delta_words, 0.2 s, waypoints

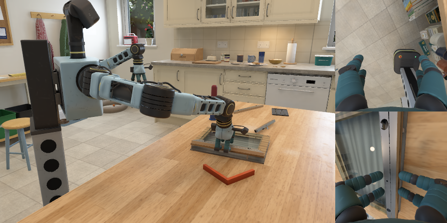R 240 449 990, 18 91 37, -41 41 -81, 26, tips 19 -21 109, 19 21 109, -19 21 109, -19 -21 109. L -172 287 1504, 0 100 0, 46 0 -89, 112, tips 19 66 131, 19 -66 131, -19 -66 131, -19 66 131. Base. Camera 485, 0 28 96, 100 1 0

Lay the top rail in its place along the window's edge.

R left 7 up 25 near 14 cw 1 open 10t500493503i500507503m500507503r500493503 B500500500
